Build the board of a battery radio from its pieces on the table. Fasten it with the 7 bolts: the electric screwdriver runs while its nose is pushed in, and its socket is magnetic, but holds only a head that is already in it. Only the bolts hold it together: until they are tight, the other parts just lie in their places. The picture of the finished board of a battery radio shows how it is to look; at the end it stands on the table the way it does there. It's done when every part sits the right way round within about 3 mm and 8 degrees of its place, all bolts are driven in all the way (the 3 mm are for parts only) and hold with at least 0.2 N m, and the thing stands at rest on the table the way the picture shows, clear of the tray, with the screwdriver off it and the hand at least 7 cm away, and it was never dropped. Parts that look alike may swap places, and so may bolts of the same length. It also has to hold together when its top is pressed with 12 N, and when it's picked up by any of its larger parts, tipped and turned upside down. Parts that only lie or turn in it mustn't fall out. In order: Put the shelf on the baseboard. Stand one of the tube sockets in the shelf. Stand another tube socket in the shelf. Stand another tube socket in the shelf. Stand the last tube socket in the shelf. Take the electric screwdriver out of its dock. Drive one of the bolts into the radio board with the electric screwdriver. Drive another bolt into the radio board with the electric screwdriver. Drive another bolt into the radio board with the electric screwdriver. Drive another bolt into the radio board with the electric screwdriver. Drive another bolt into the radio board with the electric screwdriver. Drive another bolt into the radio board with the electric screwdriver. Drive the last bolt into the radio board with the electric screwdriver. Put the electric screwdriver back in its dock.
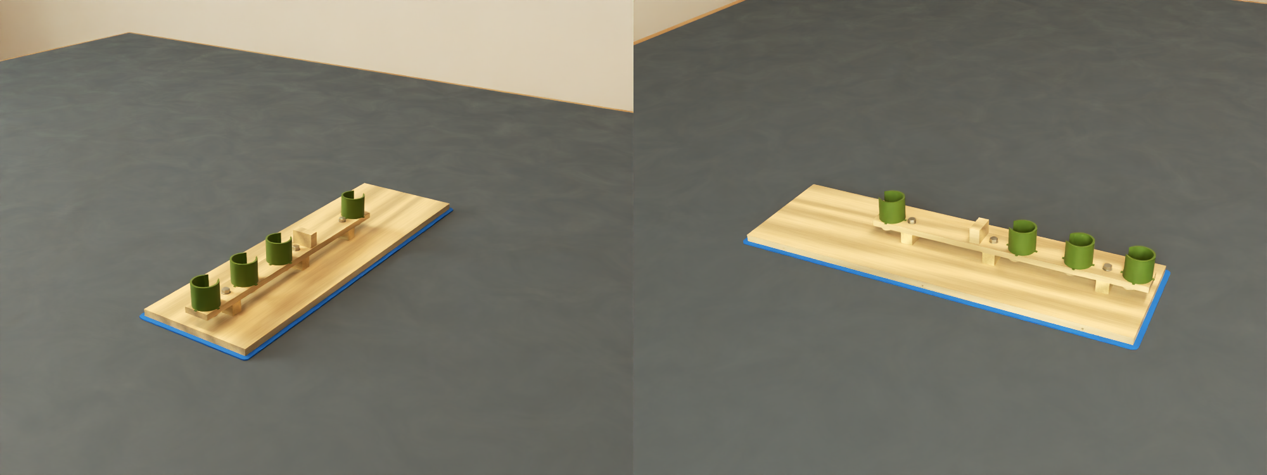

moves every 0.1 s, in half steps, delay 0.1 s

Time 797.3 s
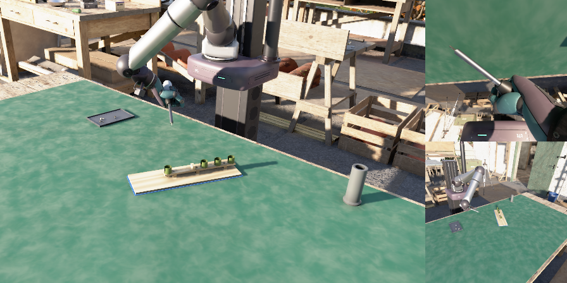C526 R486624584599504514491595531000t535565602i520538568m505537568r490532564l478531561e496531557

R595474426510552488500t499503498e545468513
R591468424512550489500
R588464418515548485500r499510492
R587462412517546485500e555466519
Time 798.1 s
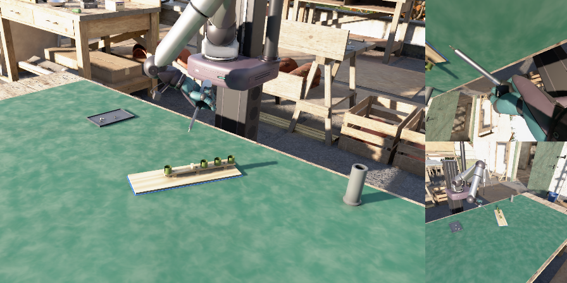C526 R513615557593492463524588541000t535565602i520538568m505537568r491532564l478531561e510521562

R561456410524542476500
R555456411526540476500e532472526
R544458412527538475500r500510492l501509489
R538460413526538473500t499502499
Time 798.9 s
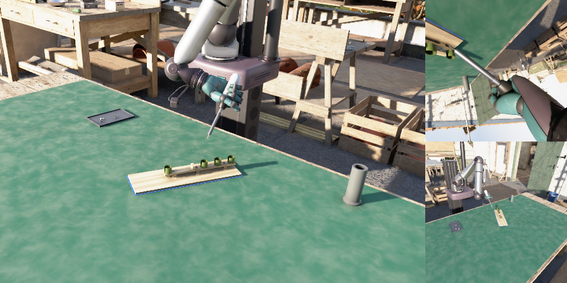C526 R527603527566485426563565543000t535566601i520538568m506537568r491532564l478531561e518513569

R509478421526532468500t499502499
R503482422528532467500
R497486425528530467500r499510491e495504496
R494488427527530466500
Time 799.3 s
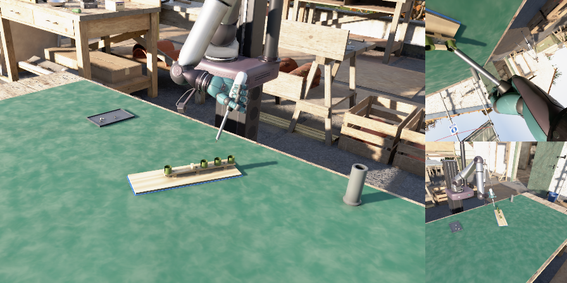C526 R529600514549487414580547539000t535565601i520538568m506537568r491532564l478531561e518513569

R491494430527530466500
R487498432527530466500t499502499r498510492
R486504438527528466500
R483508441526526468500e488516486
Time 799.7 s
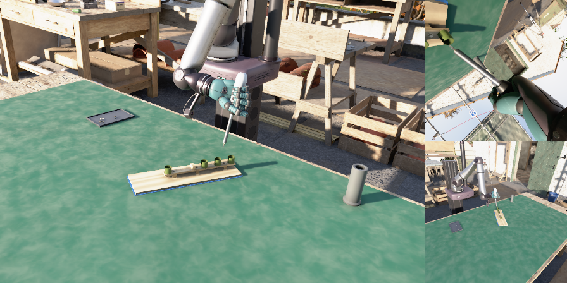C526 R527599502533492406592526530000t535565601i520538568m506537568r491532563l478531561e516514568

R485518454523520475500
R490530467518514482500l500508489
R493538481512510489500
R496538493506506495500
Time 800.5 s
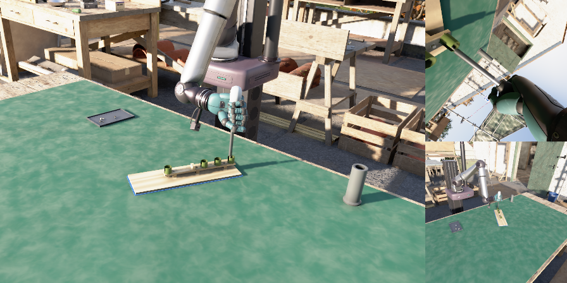C526 R523608493519502402598505519000t535565602i520538568m506537568r490532564l478531561e513521562

R501498502503500501500
Rt499503498i501508489m499508489
hold
hold
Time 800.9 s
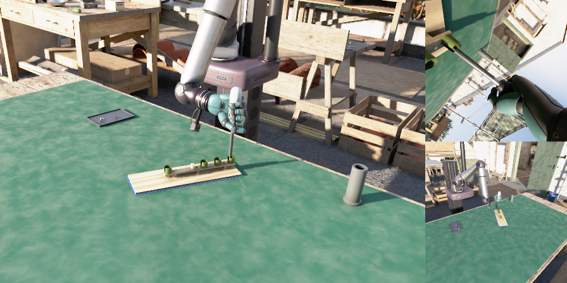C526 R523608493519502402598505519000t535565603i520538568m505537567r491532563l478531561e513521562

hold
Rt499503498m500508489
Rr500510492
hold
Rt499503497
hold
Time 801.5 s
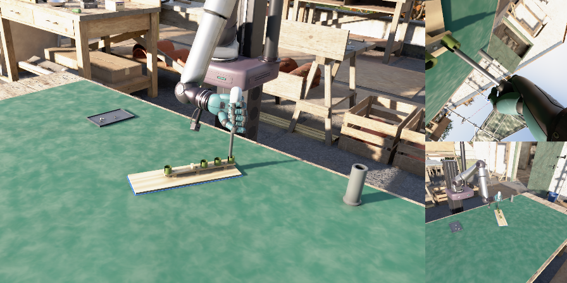C526 R524608493519502402598505519000t535565602i520538568m505537568r491532564l478531561e513521562

Rl501509489
Rt499503498
Rm500508489r499510492
Rt499503499
hold
Ri501508489
hold
Rr498510491
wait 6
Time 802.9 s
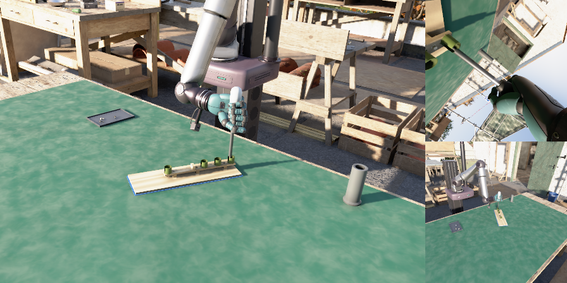C526 R524608493519502402598505519000t535565602i520538568m505537568r491532563l478531561e513521562

Rl500508489
Rr499510492
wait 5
Rm501508489
hold
hold
Rm500508489
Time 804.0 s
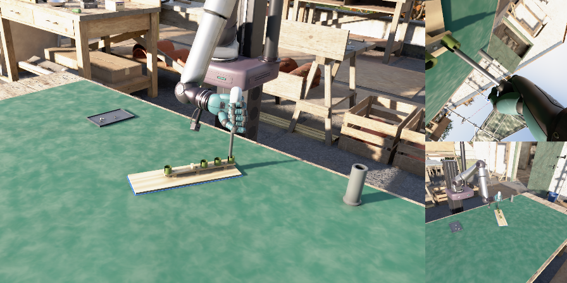C526 R524608493519502402598505519000t535565602i520538568m506537568r491532564l478531561e513521562

hold
Rr500510491
hold
Rt498503498
hold
hold
Rr499510492
hold
Rt499502498m499508489l501509488
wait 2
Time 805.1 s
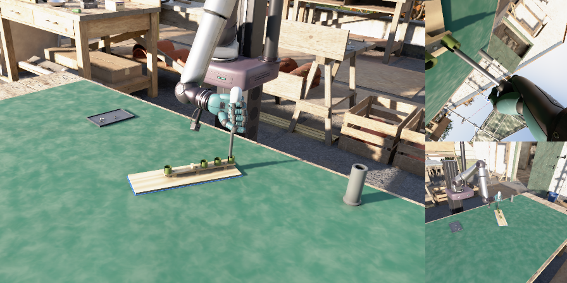C526 R524608493519502402598505519000t535565601i520538568m505537568r491532564l478531561e513521562

hold
Rr498510492
hold
Rm500508489
Rt499502499
hold
hold
Rr499510491
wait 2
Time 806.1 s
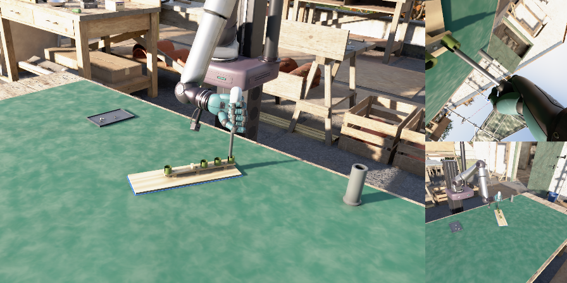C526 R524608493519502402598505519000t535565601i520538568m505537568r491532564l478531561e513521562

hold
Rt499503500
hold
Rl500508489
R500498504502500499500
R500500504t499503497
R500502504
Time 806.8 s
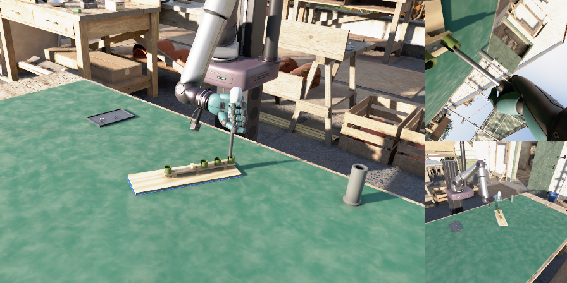C526 R524608493519502402598505519000t535565603i520538568m505537567r491532563l478531561e513521562

R497504504
R496506502e504510491
R498506501m501508489r500510492
R499506503
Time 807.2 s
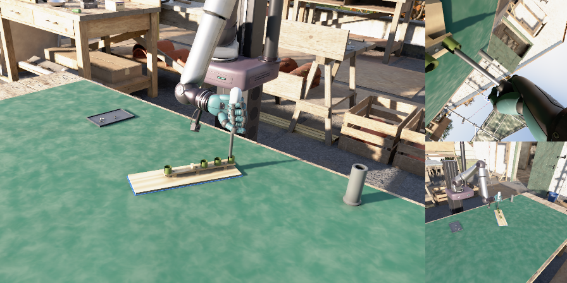C526 R523609493519503402598505519000t535565602i520538568m505537567r491532563l478531561e513522562

R499506503
R499504503t499503498m500508489
R499504503
Rr499510492
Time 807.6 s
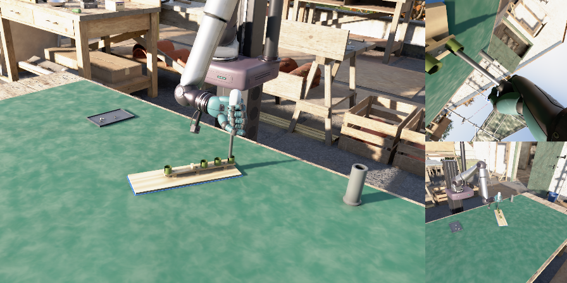C526 R523610493519503402598505519000t535565602i520538568m506537568r491532564l478531561e513523560

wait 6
Rr498510491
Rm499508489
hold
hold
Ri501508489l501509488
Rm500508489
Rr499510492
hold
hold
hold
hold
hold
Rr500510492
hold
R499498503m501508489
R497496504
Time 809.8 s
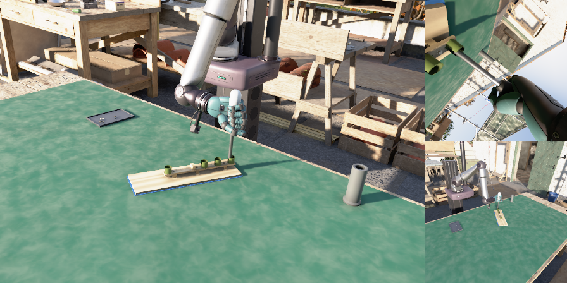C526 R523610493519503402598505519000t535565602i520538568m505537568r491532564l478531561e513523560

R497494504
R497496504
R499498503m500508489
hold
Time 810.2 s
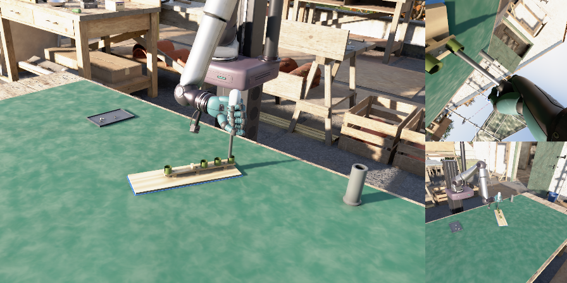C526 R523610493519503402598505519000t535565602i520538568m506537567r491532564l478531561e513523561

R501502502
Rr499510491
R501504502l500509489
hold
Rr498510492
Rm499508489
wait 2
Rm500508489
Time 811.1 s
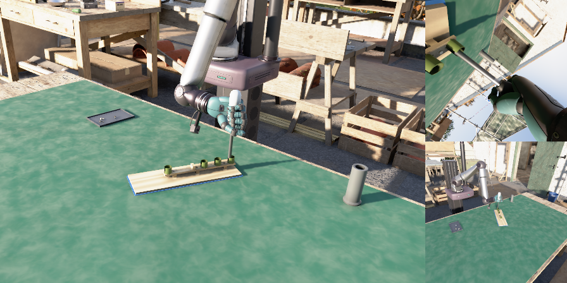C526 R523610492519504402598505519000t535565602i520538568m505537568r490532564l478531561e513523560

hold
Rt500503498
Rr499510491
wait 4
Rr500510492
hold
Rt499503498
Rl501508488
Rm501508489
hold
hold
R500500504m500508489
R499498503r499510491
R499496503
R499494503t498502498
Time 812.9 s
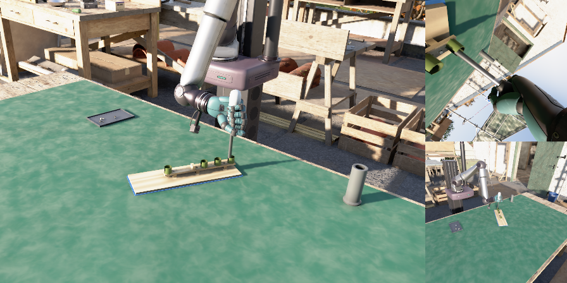C526 R523610492519504402598505519000t535565602i520538568m506537567r491532563l478531561e513523561

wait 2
R499498503i502508489
R499500503t499502499
R501502502r498510492
R501502502
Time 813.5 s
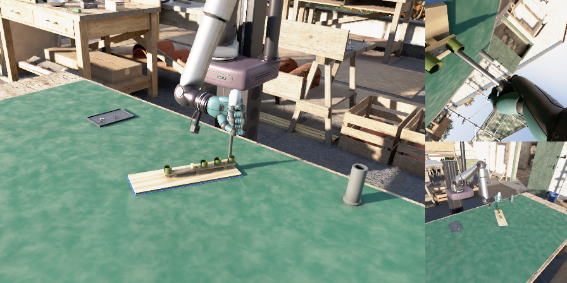C526 R523610493519503402598505519000t535565601i520538568m506537567r491532563l478531560e513523561

Rm499508489
Rt499502499
Ri501508489
Rt499502500
Rl500509489
Rm500508489
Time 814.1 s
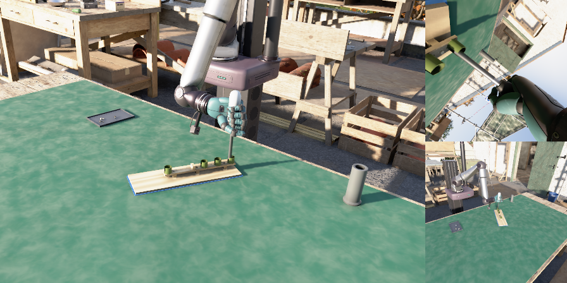C526 R523611492519503402598505519000t535565602i520538568m505537567r490532564l478531561e513523560

hold
Rt499503498r499510492
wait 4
Rt499504498
Ri501508489r500510491
Rt499504497
hold
hold
hold
Rt499503498
hold
R499498503m501508489r499510492
R499502503
R499504503
R500506504m500508489
R500508504r498510491
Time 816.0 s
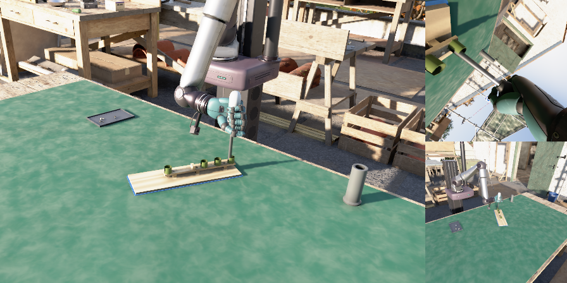C526 R523611492519503402598505519000t535566602i520538568m506537568r491532564l478531561e513524560

R500508504
R499508503t499502498
hold
hold
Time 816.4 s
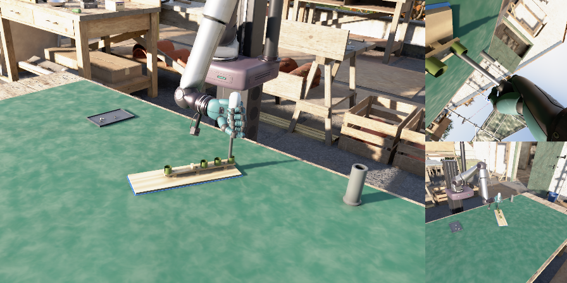C526 R523612493519503402598505519000t535566602i520538568m506537568r490532563l478531561e512524559

R499506503
hold
Rt499502499
Rr499510492
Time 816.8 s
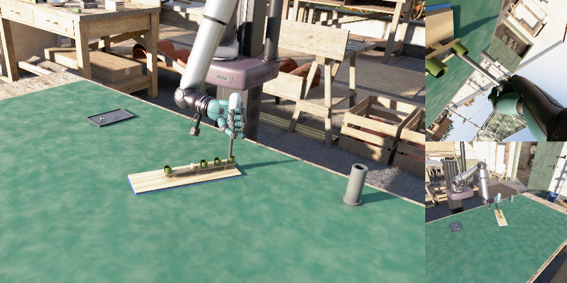C526 R523612492519503402598505519000t535565601i520538568m506537568r490532563l478531561e512525559

Rm499508489
R500506504l501509488
hold
hold
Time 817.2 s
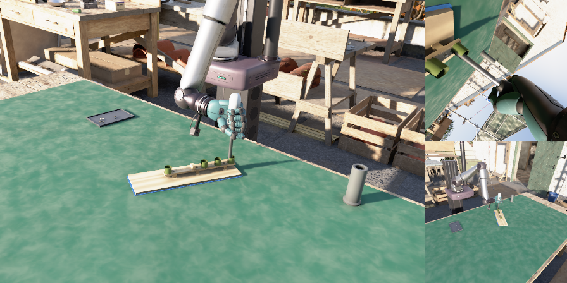C526 R523613492519504402598505519000t535565601i520538568m505537568r491532564l478531561e512525559

Rt499502499m500508489
R498504505r500510491
Re503512494
R498506505t499503500
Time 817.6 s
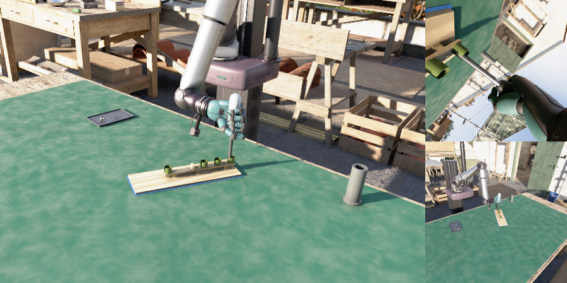C526 R523613492519504402598505519000t535565601i520538568m505537568r491532564l478531561e512525559

hold
hold
R500506504t499503498
hold
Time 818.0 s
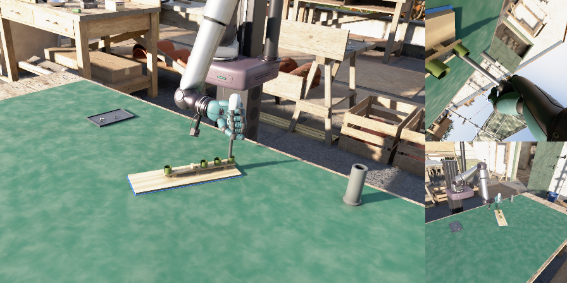C526 R523613492519504402598505519000t535565603i520538568m505537568r491532563l478531561e513525559

R500506504t499503497m501508489r499510492
R500506504
hold
R500506504
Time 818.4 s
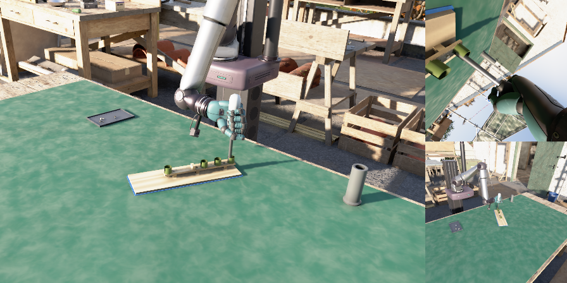C526 R523613492519504402598505519000t535565602i520538568m506537568r491532564l478531561e513525559

Rt499503498m500508489
R500506504
Rl500508489
hold
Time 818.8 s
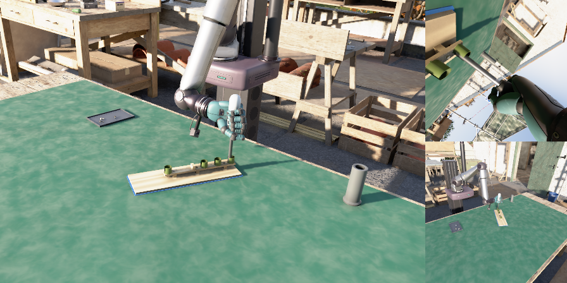C526 R523613492519504402598505519000t535565602i520538568m506537568r491532564l478531561e513526559

R499506503
hold
hold
R498506505
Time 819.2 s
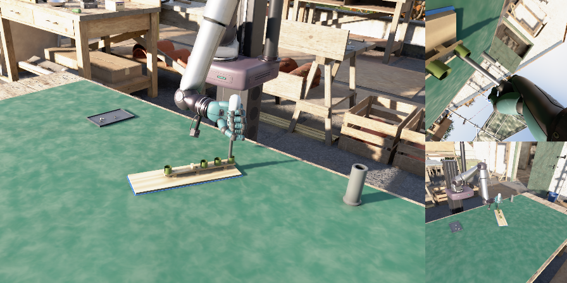C526 R523614492519504402598505519000t535565602i520538568m506537568r491532564l478531561e513526559

R498508505
Rr498510491
hold
R498508505m499508489
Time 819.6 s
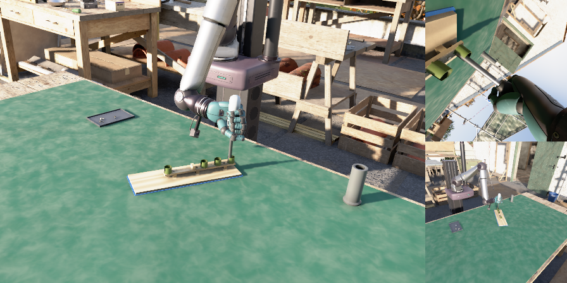C526 R523614492519504402598505519000t535565602i520538568m506537568r491532564l478531561e512526559

R500508504
hold
Rm500508489r499510491
hold
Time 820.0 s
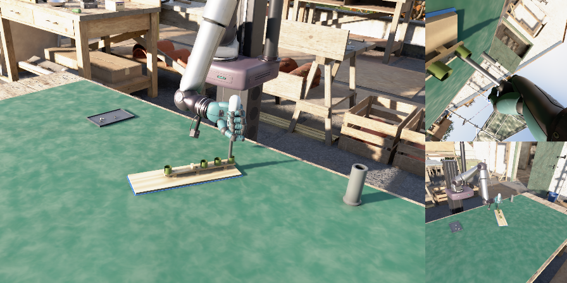C526 R523614492519504402598505519000t535565602i520539568m505537568r490532564l478531561e512526558

hold
hold
Rr500510491
hold
Rl501508488
Rm501508489
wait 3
Rm500508489
hold
R498502505i501507488l501509488
R501494506
R513492511492500511500e519494506
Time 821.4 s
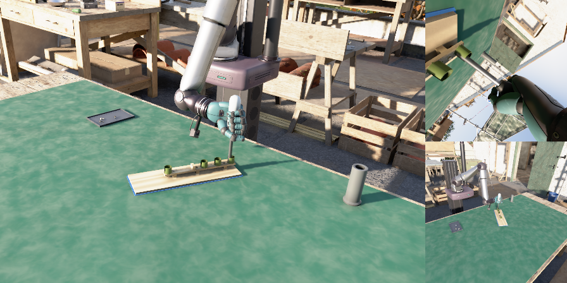C526 R523614492519504402598505519000t535565602i520538568m506537568r491532563l478531561e512526559

R527494518487500523500
R539500523483498536500r499510492
R547504525482500543500
R550508526479500547500e563482522
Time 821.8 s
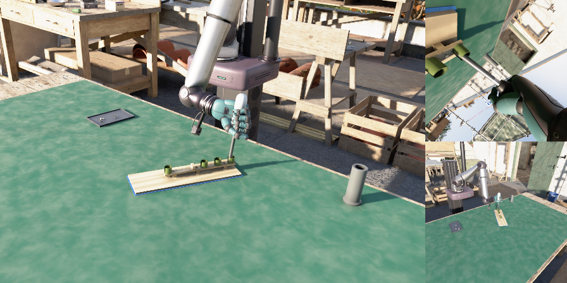C526 R527613494519501402597518519000t535565602i520538567m506537568r491532564l478531561e516524560

R550510526479500547500
R539512523483500538500
R526508516
R513502511495500512500
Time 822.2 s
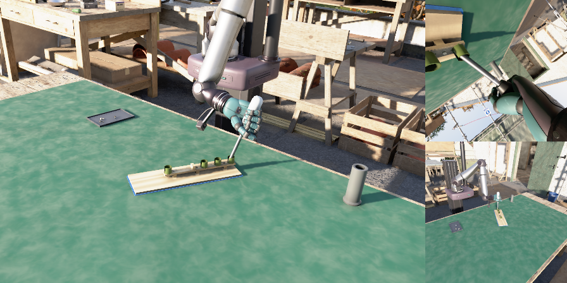C526 R534614497520496402590541516000t535565602i520538568m506537568r491532564l478531561e525520564

R506496508
R505490509
R506484508t499503497
R509476509m499508489r498510491
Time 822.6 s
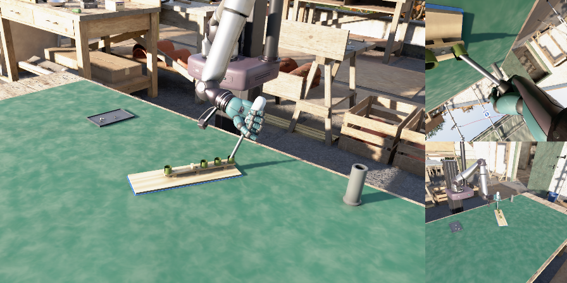C526 R536614498520495402588544516000t535565602i520538567m506537568r491532564l478531561e527519565

R511470508
R510472506e510480520
R508476507t499502499m500508489
R507482514
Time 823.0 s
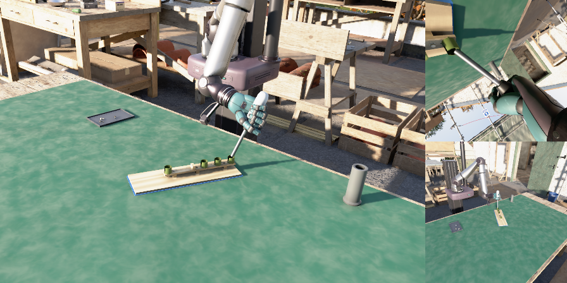C526 R537610499520494402588544516000t535566601i520538567m505537568r490532563l478531561e528516568

R509486522
R509490531
R511492535i501508489r499510492
R509494527
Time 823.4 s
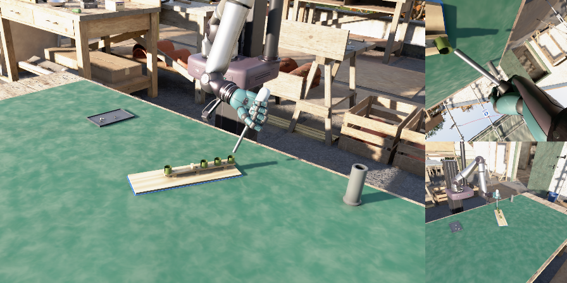C526 R538608502520494402588544515000t535565601i520538567m505537568r490532563l478531561e529514570

R506496517500500500500
Rt499502499l500508488
R500498504
Rt499502500
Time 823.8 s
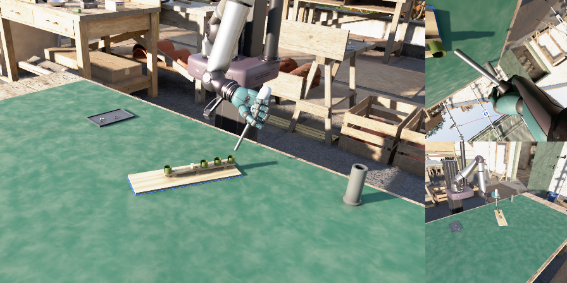C526 R540608504520494402588544515000t535565601i520538568m505537568r491532564l478531561e529513571

Rr500510491
hold
hold
Rt499503498
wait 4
Rt499504498m501508489
Rr499510492
Rt499504497
Rm500508489
hold
Rr498510491
Rt499503498
hold
hold
Rl501509489
hold
hold
Rm499508489
hold
Rr499510492
hold
Rt499502498
hold
hold
Rm500508489r500510491
hold
Ri502507489
Rt499502499
Rl500508488
Rr499510491
hold
hold
Rt499503499m500508489
Ri501508489
hold
hold
hold
Rr498510491
hold
hold
Ri501508489
Rl501509488
hold
hold
Rr499510492
hold
hold
Rm501508488
hold
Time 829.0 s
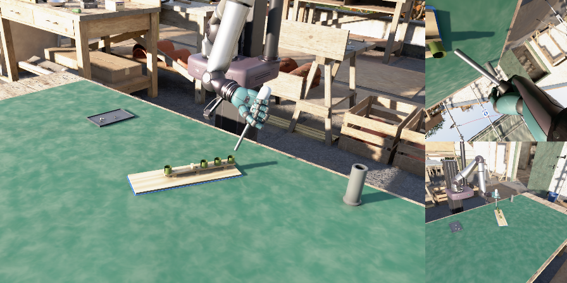C526 R539608504520494402589544515000t535565602i520538568m505537567r491532564l478531561e529513571

hold
hold
Rm500508489
hold
hold
Rt499504498
Rr500510491
hold
Rt499503497m499508489
hold
hold
hold
Ri500508489r499510491
hold
Rm500508489
Rt499503499
Rr498510492l500508489
Ri501508489
hold
hold
hold
Ri502507489
Rt499503498r499510491
hold
hold
hold
hold
hold
Rr500510491
hold
hold
hold
Ri501508489
hold
Rr499510492l501509488
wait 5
Rr498510491
hold
Rm501508490
hold
hold
R498488505501498502500
R494476510
R482468523502490508500m500508489
R468472539503480514500e488472529
R457482556504470521500
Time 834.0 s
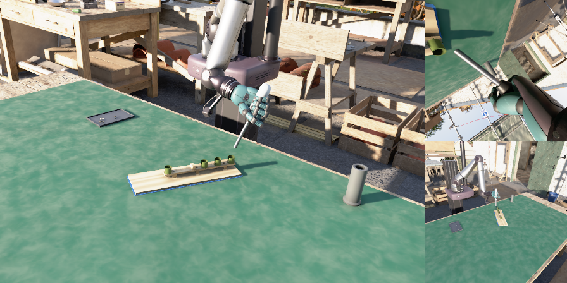C526 R539605505521494402588545517000t535565602i520538568m506537568r490532564l478531561e528511573

R449492567504464525500r499510492
R445500573506458529500m499508489
R440508576508456529500t499503497i500508489e480492506
R438512577508456529500
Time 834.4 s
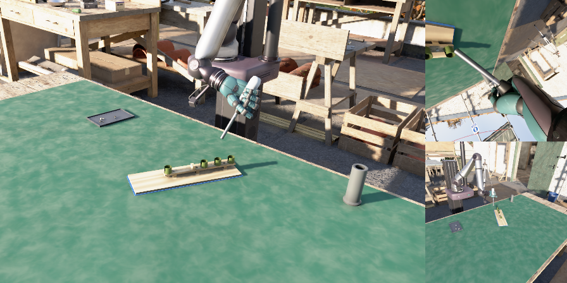C526 R533604514538499407578555531000t535565602i520538568m506537568r491532564l478531561e525507576

R439514579510456528500
R439516579510454528500r500510491l500508489e489502497
R442518579510454528500t499502499
R441520578510452528500i501507489
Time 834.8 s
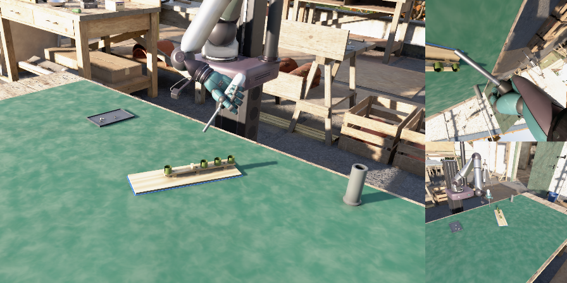C526 R524606526557510419559563550000t535566601i520539568m505537568r491532564l478531561e522507576

R439520579511452526500m500508489
R437522578511452526500e495514482
R436524576514454527500t499502499i502507489
R435524574514454527500r499510491
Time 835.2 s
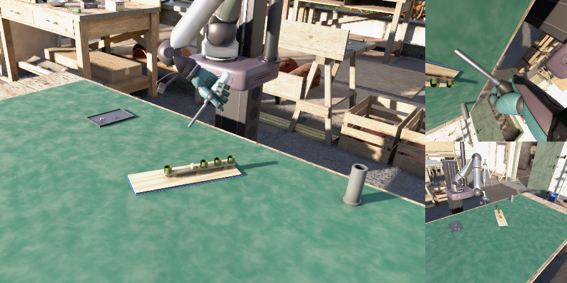C526 R516610538573523436536567565000t535566601i520538568m505537568r491532564l478531561e521508575

R435522574516452526500
R433518575516452523500t499502499e501520479
R428516573516452523500
R425514573515452521500
